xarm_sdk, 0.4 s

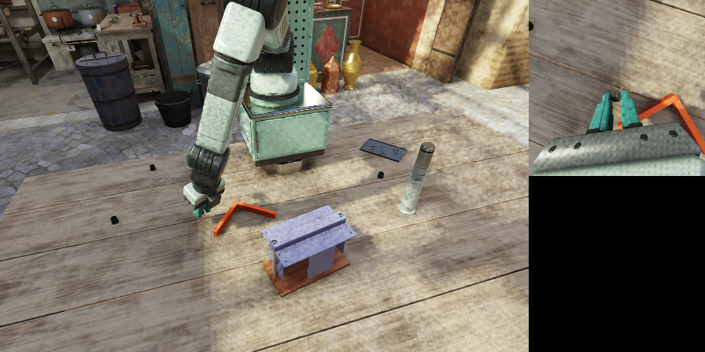R 244 -312 55, -32 -18 -93, -50 86 0, 19. Camera 873 -291 618, -77 20 -60, 27 96 -3
arm.set_servo_cartesian([243.6, -311.9, 54.7, 179.8, -21.6, -149.6])
arm.set_gripper_position(168)

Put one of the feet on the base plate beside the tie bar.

arm.set_servo_cartesian([272.1, -342.8, 69.7, 179.8, -5.4, -147.3])
arm.set_gripper_position(143)
